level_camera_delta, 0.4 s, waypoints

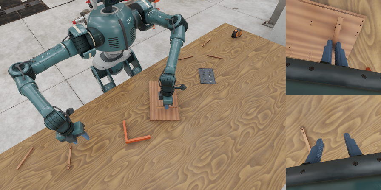R -350 752 370, 12 99 9, 95 -14 26, 50. L 78 794 578, 0 100 0, -1 0 -100, 8. Base. Camera 851, -5 76 64, 100 7 0

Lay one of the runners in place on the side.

R427535441490510514500 L500502499500500500492 B500500500
